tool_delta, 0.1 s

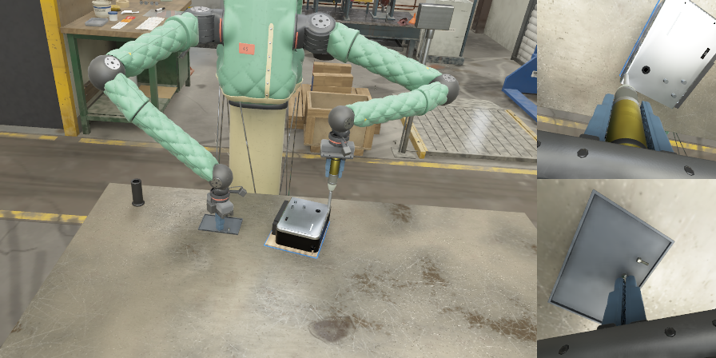R -121 1025 1370, -1 100 0, 58 0 -82, 2. L 275 812 1422, 0 100 0, -100 0 5, 34. Base. Camera 1041, 3 51 86, 100 -5 0

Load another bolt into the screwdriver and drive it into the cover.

R502501489497504502498 L500502496500500500466 B500500500
